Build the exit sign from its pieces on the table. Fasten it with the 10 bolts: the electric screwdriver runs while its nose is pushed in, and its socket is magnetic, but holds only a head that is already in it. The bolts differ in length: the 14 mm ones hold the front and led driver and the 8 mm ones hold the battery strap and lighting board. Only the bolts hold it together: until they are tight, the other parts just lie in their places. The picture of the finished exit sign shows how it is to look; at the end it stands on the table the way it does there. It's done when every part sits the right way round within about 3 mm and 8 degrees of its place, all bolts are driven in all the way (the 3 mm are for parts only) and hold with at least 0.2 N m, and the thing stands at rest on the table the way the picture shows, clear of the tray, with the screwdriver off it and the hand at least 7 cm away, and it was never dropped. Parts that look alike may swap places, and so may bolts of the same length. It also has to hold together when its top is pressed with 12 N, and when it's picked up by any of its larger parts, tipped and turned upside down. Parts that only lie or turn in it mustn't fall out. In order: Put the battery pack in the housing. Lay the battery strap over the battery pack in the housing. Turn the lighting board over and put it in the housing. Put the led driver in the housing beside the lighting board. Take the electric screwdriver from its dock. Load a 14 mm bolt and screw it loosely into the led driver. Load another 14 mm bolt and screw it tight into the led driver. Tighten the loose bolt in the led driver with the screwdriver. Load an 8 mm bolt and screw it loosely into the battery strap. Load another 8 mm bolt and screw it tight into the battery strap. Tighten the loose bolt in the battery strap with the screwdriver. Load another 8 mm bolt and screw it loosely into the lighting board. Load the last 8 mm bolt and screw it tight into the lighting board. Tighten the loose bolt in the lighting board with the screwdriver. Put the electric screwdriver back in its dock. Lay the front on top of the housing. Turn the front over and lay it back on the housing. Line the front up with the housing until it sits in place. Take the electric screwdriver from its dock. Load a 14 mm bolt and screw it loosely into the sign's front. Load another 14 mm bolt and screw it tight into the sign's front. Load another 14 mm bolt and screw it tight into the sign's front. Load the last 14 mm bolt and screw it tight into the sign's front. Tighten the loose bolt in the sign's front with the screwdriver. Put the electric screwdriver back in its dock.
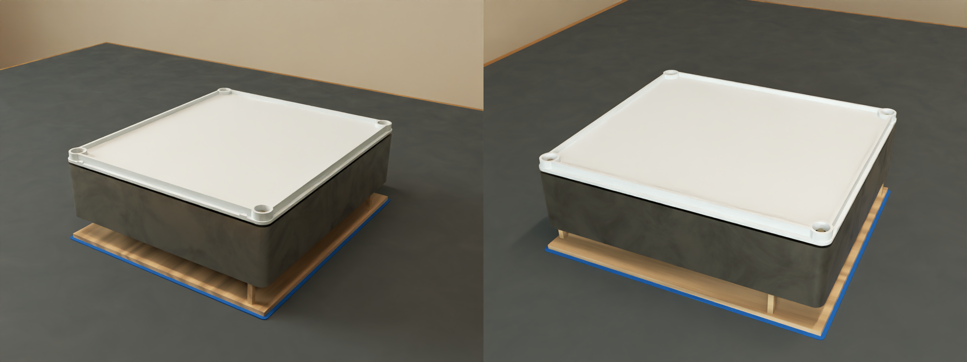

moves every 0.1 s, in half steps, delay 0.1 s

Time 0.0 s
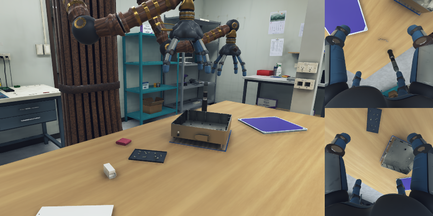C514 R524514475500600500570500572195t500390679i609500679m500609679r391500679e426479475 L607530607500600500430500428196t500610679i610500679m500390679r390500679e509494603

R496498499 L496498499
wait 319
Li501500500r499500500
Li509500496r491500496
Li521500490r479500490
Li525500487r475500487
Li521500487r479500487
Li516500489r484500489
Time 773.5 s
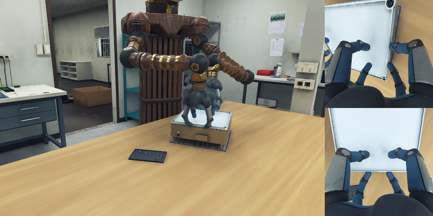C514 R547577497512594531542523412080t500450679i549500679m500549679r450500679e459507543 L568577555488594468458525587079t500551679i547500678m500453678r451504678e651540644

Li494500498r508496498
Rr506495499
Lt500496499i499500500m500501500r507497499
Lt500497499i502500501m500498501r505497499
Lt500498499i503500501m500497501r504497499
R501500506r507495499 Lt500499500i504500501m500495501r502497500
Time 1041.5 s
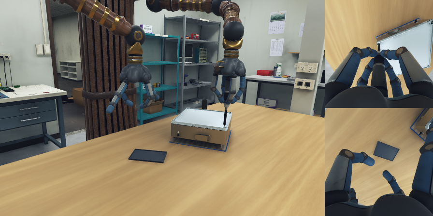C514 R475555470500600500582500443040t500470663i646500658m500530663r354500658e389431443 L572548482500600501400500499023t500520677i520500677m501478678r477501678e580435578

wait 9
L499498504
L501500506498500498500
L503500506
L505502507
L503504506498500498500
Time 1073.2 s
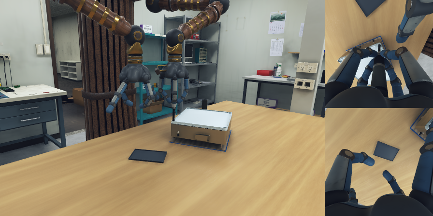C514 R475555471500600500582500443040t500470663i646500658m500530663r354500658e390431442 L516555504501600500400501498023t500520677i519500676m499478678r477502678e576435573

L499516506
L499510504
L501504504
L501498504
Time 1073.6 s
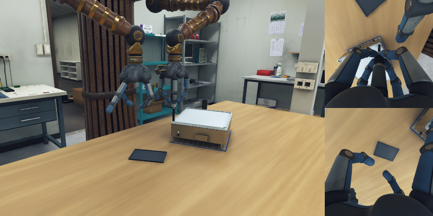C514 R475555470500600500582500443040t500470663i646500658m500530663r354500658e390431442 L516554504501600500400501498023t500520677i519500676m499478678r477502678e576435573

L501492504
L501488504
L499484504
L499476504
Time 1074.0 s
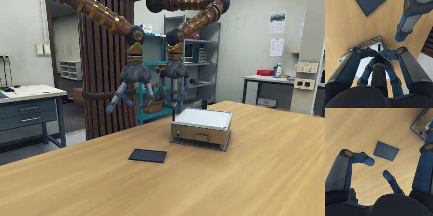C514 R475555470500600500582500443040t500470663i646500658m500530663r354500658e389431442 L516553504501600500400501498023t500520677i519500676m500478678r477502678e577434573

L499476504
L499484504r536498475
L500488502
Li470499478
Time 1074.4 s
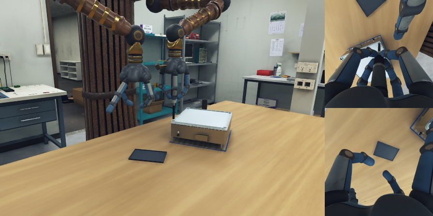C514 R475555471500600500582500443040t500470663i646500658m500530663r354500658e389431442 L516549504501600500400501498023t500520677i519500676m500478678r477502678e577431574

hold
hold
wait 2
Lm499534476r536499475
L499498504
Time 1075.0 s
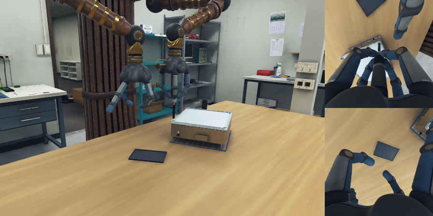C514 R475555470500600500582500443040t500470663i646500658m500530663r354500658e389431442 L516549504501600500400501498023t500520677i519500676m500478678r477502678e577431574

hold
hold
hold
hold
hold
hold
hold
hold
hold
hold
hold
hold
hold
Li470499478
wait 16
Li470498478
hold
hold
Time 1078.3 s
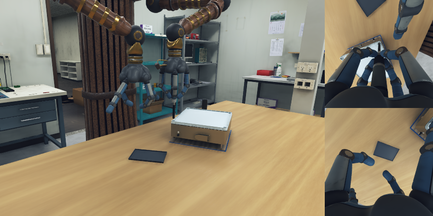C514 R475555470500600500582500443040t500470663i646500658m500530663r354500658e389431442 L516549504501600500400501498023t500520677i519500676m500478678r477502678e577431574

hold
L499496504
L503490510
L507482521
L517476543i470499478
